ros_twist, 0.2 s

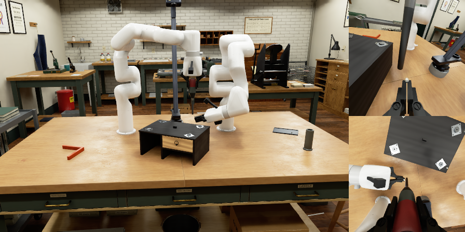R 280 80 343, 2 -1 -100, -21 -98 0, 36. L 276 120 143, -40 -86 -33, -92 36 17, 2. Camera 1756 -84 585, -96 4 -27, 5 100 -1

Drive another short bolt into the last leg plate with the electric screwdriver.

right_twist: {linear: {x: -0.070, y: -0.004, z: -0.015}, angular: {x: 0.00, y: 0.00, z: 0.00}}
right_gripper: {position: 0.000}
left_twist: {linear: {x: 0.000, y: 0.000, z: 0.000}, angular: {x: 0.00, y: 0.00, z: 0.00}}
left_gripper: {position: 0.000}
